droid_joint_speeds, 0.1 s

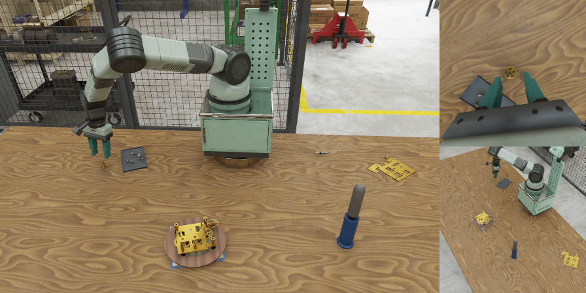R joints 45 66 -47 103 -101 -46 -125, 113 -519 65, 10 -8 -99, -23 -97 6, 46. Camera 1105 63 806, -82 -10 -57, -10 99 -3

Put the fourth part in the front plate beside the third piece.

[-0.06, 0.11, -0.07, -0.18, -0.36, -0.09, -0.14, 0.51]
